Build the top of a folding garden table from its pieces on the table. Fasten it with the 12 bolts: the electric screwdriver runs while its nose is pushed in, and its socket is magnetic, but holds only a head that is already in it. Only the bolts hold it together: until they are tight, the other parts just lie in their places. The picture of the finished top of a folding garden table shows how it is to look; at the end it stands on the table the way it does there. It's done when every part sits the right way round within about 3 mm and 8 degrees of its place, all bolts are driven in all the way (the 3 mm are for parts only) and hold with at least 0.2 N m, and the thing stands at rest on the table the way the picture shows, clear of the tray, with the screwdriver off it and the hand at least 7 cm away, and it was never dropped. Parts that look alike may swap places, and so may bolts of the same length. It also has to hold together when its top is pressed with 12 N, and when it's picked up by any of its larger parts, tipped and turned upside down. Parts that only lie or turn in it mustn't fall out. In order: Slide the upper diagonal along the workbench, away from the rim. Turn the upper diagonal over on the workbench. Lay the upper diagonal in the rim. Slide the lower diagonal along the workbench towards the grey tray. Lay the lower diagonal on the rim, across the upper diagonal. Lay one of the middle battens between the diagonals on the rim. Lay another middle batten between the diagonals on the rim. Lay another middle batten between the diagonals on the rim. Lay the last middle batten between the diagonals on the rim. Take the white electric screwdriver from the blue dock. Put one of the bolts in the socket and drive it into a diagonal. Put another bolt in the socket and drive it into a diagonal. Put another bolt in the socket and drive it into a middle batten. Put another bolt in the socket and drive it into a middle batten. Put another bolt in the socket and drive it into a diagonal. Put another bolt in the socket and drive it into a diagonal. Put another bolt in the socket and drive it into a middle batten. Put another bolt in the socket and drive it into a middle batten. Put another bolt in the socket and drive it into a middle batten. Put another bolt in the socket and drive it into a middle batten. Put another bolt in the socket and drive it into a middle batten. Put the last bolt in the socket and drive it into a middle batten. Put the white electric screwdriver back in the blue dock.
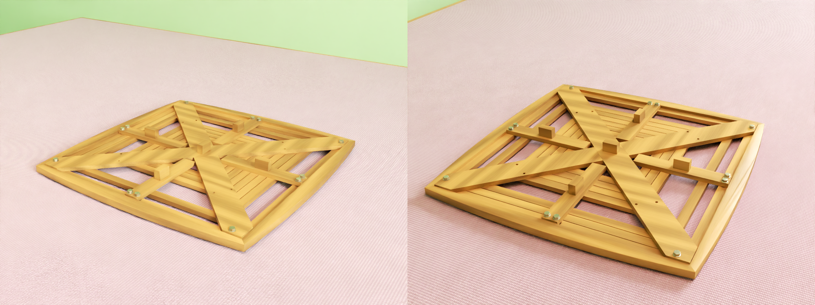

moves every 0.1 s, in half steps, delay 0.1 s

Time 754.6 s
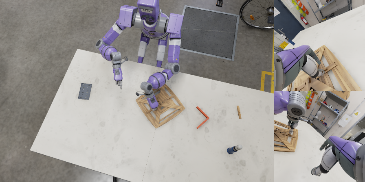C566 R456877433502597474507474404049t515503624i515590625m506544574r490540566e415875521 L516902392500600500450500587011t515472625i515434626m506457574r490460566e559872462

R500468500 L482496529500534500500
R500460500 L479500530500538500500
R500456500 L477500529502540501500e531508506
R500450500 L477500529502540501500
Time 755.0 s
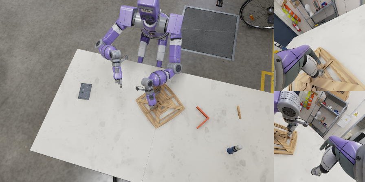C566 R456870433502597474507474404049t515503624i515590625m506544574r490540566e415871517 L512901397501600500473500596011t515472625i515434626m506457574r490460566e565875464

R500452500 L477500529500540500500
R498456499 L477500529500540500500
R500460500 L478498527500540500500
R501464498 L478498527502540501500
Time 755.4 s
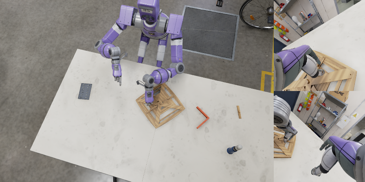C566 R456860433502597474507474404049t515503624i515590625m506544574r490540566e415866513 L507901403501600500502500600011t515472625i515434626m506457574r490460566e570876465

R501470498 L477498529501538503500
R500474500 L476498531501538503500
R500484500 L476498533500540500500
L476500531500540500500
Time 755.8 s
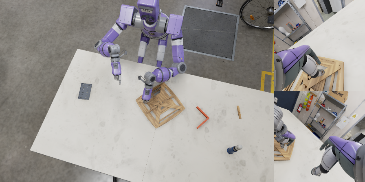C566 R456854433502597474507474404049t515503624i515590625m506544574r490540566e415864510 L502901410500600500529500596011t515472625i515434626m506457574r490460566e573877466

L477500529500540500500e518494500
R500500500 L477500529502540501500
L479498530502538501500
L478498532502540501500
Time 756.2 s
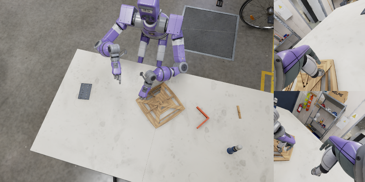C566 R456854433502597474507474404049t515503624i515590625m506544574r490540566e415863510 L498901415501600500552500585011t515472625i515434626m506457574r490460566e576876466

L478498532500540500500
L476496531499540502500
L477498529499540502500
L477500529500538500500
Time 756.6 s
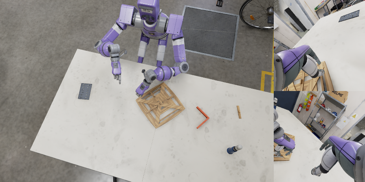C566 R456854433502597474507474404049t515503624i515590625m506544574r490540566e415863510 L493900422500600500574500567011t515472625i515434626m506457574r490460566e577876466

L477502529502540501500
L476500531502540501500
L477500529500538500500
L475500528500540500500
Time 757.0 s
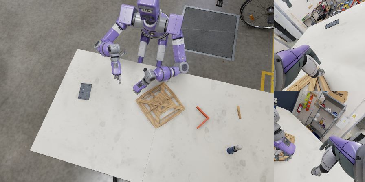C566 R456854433502597474507474404049t515503624i515590625m506544574r490540566e415863510 L488900429500600500592500540011t515472625i515434626m506457574r490460566e575875464

L477500529500538500500
L477498529502538501500
L478498527502536501500
L481498522500532500500
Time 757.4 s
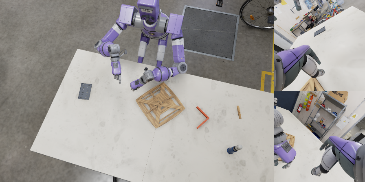C566 R456854433502597474507474404049t515503624i515590625m506544574r490540566e415863510 L484900434500600500599500516011t515472625i515434626m506457574r490460566e573874463

L489500515500520500500
L494500508500510500500
hold
hold
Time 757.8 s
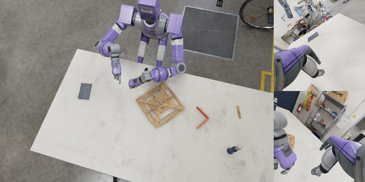C566 R456854433502597474507474404049t515503624i515590625m506544574r490540566e415863510 L481900437500600499600500500011t515472625i515434626m506457574r490460566e570873463

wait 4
B500502500
B500504500
B500506500
B500507500
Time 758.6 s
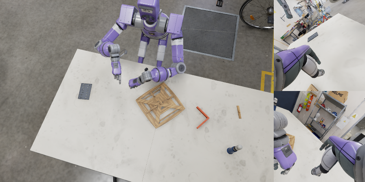C566 R457854433502597474507474404049t515503624i515590625m506544574r490540566e417863510 L482900437500600499600500500011t515472625i515434626m506457574r490460566e571873462

B500509500
B500511500
B500512500
B500514500
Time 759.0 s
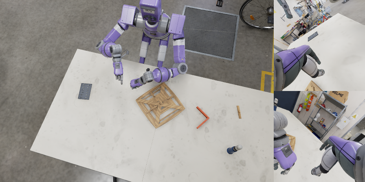C566 R460854432502597474507474404049t515503624i515590625m506544574r490540566e420863509 L485900436500600499600500500011t515472625i515434626m506457574r490460566e574873461

B499515500
B499517500
B500519500
B500520500
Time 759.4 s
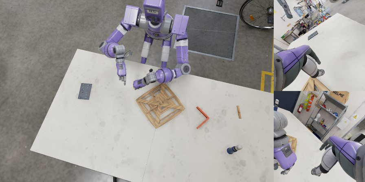C566 R468854430502597474507474404049t515503624i515590625m506544574r490540566e428863507 L492900435500600499600500500011t515472625i515434626m506457574r490460566e582873459

B500522500
B500523500
B500525500
B499526501
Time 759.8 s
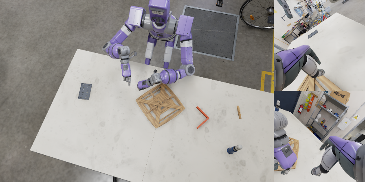C566 R475854428502597474507474404049t515503624i515590625m506544574r490540566e434863505 L500900432500600499600500500011t515472625i515434626m506457574r490460566e589873458

B499527501
B499529500
B500530500
B500531500
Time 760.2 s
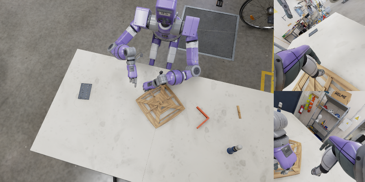C566 R488854425502597474507474404049t515503624i515590625m506544574r490540566e448863501 L512900429500600499600500500011t515472625i515434626m506457574r490460566e603873454

B500532500
B499533500
B499535500
B499535500
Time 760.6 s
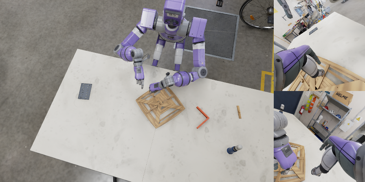C566 R501854421502597474507474404049t515503624i515590625m506544574r490540566e461863498 L525900426500600499600500500011t515472625i515434626m506457574r490460566e616873451

B500537500
B500537501
B500538501
B499539500
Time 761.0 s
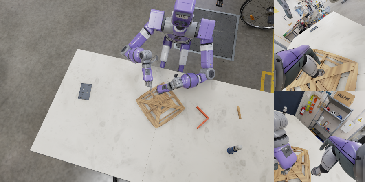C566 R516854417502597474508474404049t515503624i515590625m506544574r490540566e477863493 L540900422500600499600500500011t515472625i515434626m506457574r490460566e631873447

B499539500
B499541500
B500541500
B500541500
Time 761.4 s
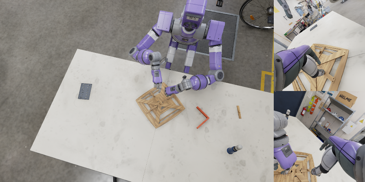C566 R532854413502597474508474404049t515503624i515590625m506544574r490540566e493863489 L557900418500600499600500500011t515472625i515434626m506457574r490460566e647873443

B499541500
B499542500
B499543500
B500543501
